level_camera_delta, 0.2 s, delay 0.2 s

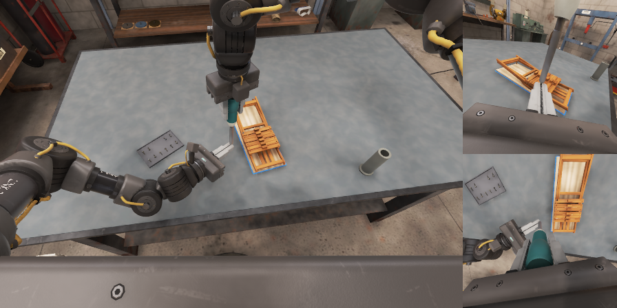R 2 417 391, -1 100 1, 86 1 51, 35. L -8 579 386, 69 18 70, 71 0 -70, 2. Base. Head 0 58. Camera 675, 0 85 53, 100 0 0

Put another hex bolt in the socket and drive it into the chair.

R501500500500500499465 L501499500500500500498 B500500500
